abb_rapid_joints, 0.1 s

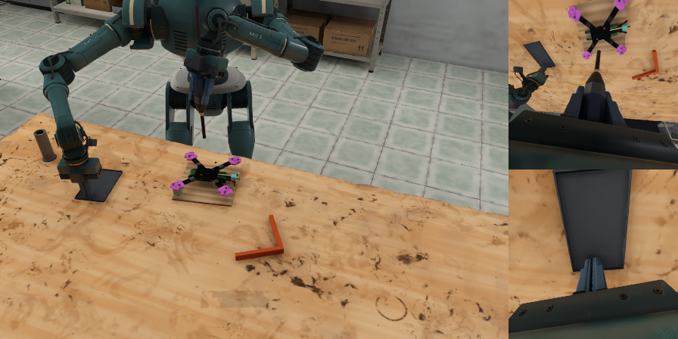R joints 70 48 -83 72 -101 79 -154, 536 -342 18, 0 0 -100, 3 100 0, 2. L joints 90 23 -64 99 77 -96 37, 494 20 320, 35 -25 -90, 58 81 0, 34. Torso joints 351. Base. Camera 1518 138 905, -77 3 -63, 3 100 0
T_ROB_R: MoveAbsJ [69.6,47.9,-82.6,72.1,-100.7,78.6,-154.0], vmax, fine, tool0;
T_ROB_R: g_MoveTo 1.9;
T_ROB_L: MoveAbsJ [90.1,22.5,-63.8,99.2,77.4,-96.0,37.3], vmax, fine, tool0;
T_ROB_L: g_MoveTo 34.3;
Set_torso [350.6];
Set_base [0.0,0.0,0.0];

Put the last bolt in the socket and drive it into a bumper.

T_ROB_R: MoveAbsJ [70.8,47.3,-80.6,71.1,-96.8,81.4,-151.4], vmax, fine, tool0;
T_ROB_R: g_MoveTo 0.0;
T_ROB_L: MoveAbsJ [90.2,22.5,-63.8,99.2,77.5,-96.1,37.3], vmax, fine, tool0;
T_ROB_L: g_MoveTo 0.0;
Set_base [0.0,-0.1,0.0];
